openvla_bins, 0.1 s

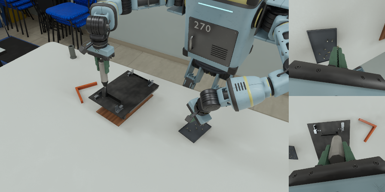R -189 -123 961, -3 74 67, -87 -34 35, 34. L 221 112 999, -16 46 87, -44 -83 35, 2. Base. Camera 826, 3 -74 -67

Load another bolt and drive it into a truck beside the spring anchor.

128 129 129 128 128 128 2 121 123 127 133 130 159 0 128 128 128
